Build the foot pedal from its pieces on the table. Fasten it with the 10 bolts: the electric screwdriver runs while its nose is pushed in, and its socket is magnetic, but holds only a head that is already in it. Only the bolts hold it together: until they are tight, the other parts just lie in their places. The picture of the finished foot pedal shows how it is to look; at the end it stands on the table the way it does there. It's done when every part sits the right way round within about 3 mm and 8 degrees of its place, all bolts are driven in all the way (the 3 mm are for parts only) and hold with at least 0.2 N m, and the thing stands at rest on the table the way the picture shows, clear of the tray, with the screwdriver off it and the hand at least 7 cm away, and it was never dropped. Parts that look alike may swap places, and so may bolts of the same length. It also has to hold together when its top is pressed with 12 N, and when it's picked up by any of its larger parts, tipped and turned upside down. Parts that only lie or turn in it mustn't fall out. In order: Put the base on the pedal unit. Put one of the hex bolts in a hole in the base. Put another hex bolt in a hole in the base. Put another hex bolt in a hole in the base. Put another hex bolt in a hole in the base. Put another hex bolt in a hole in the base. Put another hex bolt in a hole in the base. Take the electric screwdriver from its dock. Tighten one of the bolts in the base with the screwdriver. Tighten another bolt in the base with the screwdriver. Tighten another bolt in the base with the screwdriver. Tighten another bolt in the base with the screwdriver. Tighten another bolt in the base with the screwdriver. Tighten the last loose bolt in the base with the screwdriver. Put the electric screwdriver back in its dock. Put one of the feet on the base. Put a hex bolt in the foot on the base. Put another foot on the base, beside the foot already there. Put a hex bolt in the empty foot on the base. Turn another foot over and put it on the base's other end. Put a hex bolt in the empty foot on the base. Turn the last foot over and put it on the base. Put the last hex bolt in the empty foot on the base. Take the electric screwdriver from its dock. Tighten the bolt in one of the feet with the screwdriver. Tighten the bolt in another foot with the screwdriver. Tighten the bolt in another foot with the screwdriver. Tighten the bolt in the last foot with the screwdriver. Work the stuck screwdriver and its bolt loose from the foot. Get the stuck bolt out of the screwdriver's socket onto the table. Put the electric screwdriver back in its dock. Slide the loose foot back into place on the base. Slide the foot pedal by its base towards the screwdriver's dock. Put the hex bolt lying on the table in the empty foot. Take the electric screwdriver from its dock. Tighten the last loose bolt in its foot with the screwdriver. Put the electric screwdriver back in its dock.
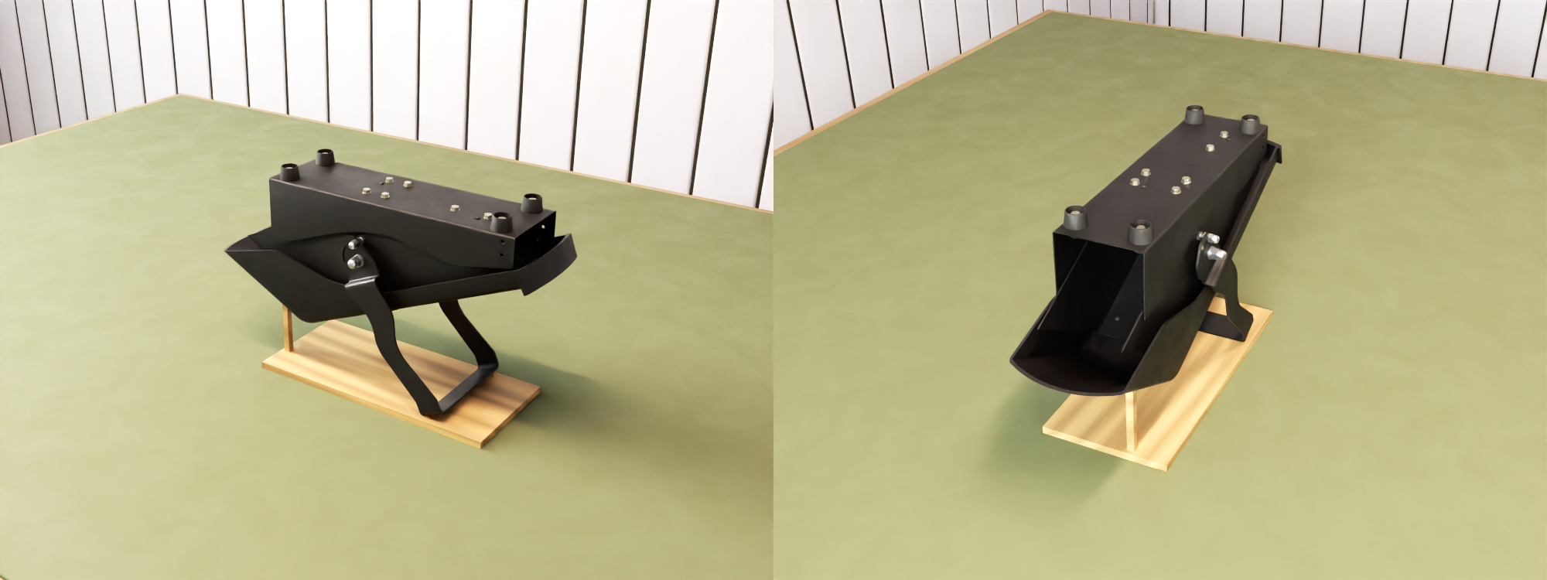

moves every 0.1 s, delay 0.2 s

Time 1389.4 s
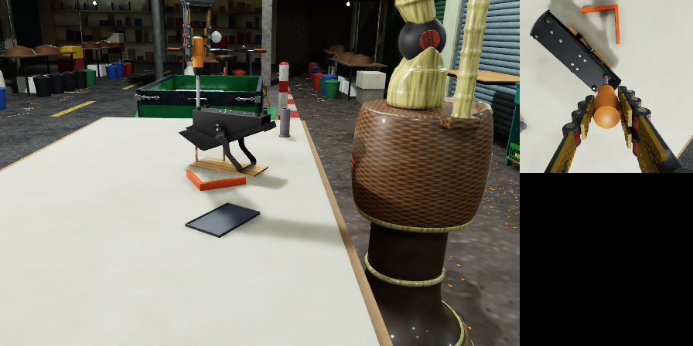C518 R457512572494600504407496463036e559409569

hold
hold
hold
hold
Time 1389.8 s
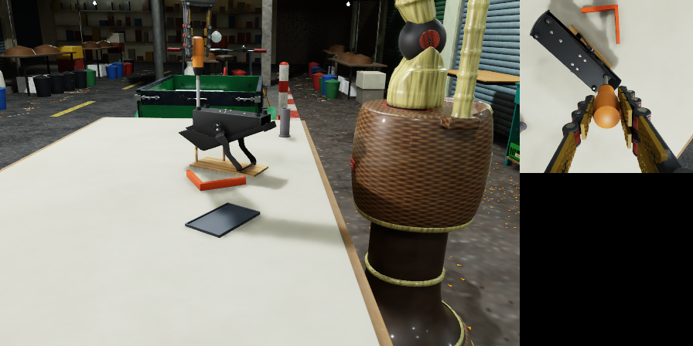C518 R457512572494600504407496463036e559409569

hold
hold
hold
hold
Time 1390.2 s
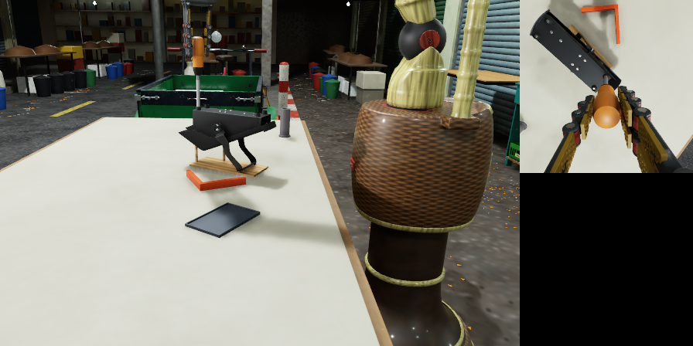C518 R457512572494600504407496463036e559409569

hold
hold
hold
hold
